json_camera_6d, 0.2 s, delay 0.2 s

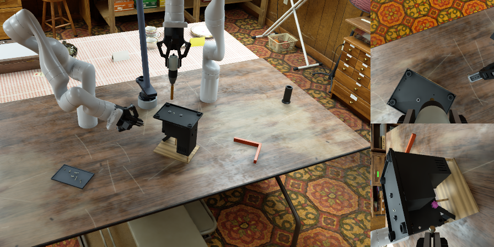R -195 -6 1707, 68 26 68, -52 83 20, 2. L -46 -239 1623, -3 95 32, -100 0 -9, 36. Camera 1211, 5 -81 -58
{"right": {"position": [-0.195, -0.006, 1.707], "rotation": [0.512, 0.495, -0.702, -0.521, 0.829, 0.205], "gripper": 0.002}, "left": {"position": [-0.046, -0.239, 1.623], "rotation": [0.086, 0.326, -0.941, -0.996, -0.003, -0.092], "gripper": 0.036}}

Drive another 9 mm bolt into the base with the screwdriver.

{"right": {"position": [-0.166, -0.034, 1.710], "rotation": [0.628, 0.154, -0.763, -0.209, 0.978, 0.025], "gripper": 0.000}, "left": {"position": [-0.046, -0.240, 1.622], "rotation": [0.086, 0.326, -0.941, -0.996, -0.002, -0.092], "gripper": 0.000}}
